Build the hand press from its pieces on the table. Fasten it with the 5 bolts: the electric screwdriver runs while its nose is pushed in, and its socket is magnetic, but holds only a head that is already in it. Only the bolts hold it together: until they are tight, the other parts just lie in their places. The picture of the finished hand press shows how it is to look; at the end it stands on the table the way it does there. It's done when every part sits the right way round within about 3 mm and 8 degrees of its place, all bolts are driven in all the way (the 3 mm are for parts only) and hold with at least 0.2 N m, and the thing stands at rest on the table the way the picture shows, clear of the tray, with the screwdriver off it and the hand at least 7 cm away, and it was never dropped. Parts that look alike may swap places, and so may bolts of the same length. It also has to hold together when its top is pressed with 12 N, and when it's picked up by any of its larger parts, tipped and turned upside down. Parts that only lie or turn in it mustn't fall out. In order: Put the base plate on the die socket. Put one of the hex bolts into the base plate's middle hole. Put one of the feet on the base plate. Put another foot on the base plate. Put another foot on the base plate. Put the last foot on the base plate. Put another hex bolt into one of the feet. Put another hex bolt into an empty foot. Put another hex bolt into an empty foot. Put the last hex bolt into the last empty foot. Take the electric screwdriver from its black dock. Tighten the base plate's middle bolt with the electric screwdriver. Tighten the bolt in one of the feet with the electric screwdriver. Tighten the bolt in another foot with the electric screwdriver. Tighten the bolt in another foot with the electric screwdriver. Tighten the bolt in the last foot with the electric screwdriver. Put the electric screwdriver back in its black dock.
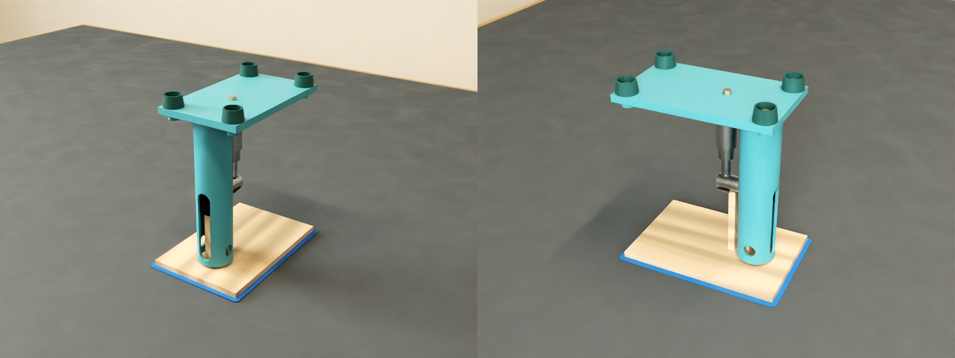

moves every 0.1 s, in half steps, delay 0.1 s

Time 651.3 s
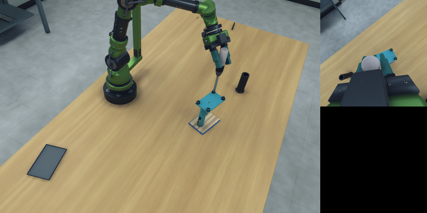C548 R572665462536575444415503448037e475611490

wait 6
R498518498
hold
hold
hold
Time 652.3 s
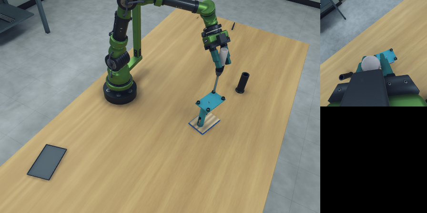C548 R572665462536575445415503448037e474611490

hold
hold
R498520500
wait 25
R498522500
hold
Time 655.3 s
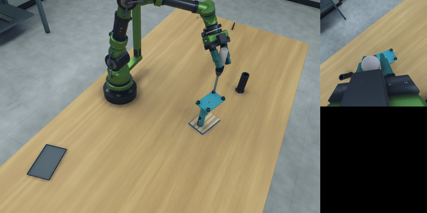C548 R572665462536575444415503448037e474611490

hold
hold
R498522498
hold
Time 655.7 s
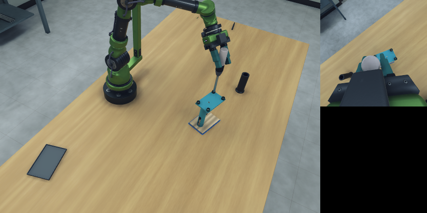C548 R572665462536575444415503448037e474611490

hold
hold
hold
hold
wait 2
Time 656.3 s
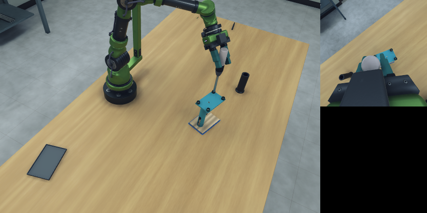C548 R572665462536575444415503448037e474611490

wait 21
R498516498
R498512498504500503500
R498508498505500505500
R498502498
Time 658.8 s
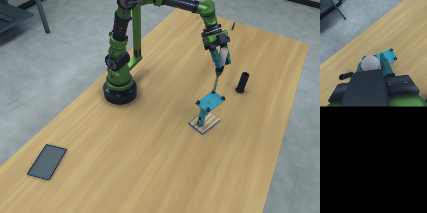C548 R572665462536575445415503448037e474611490

R500506498
hold
R500508500
R500510502
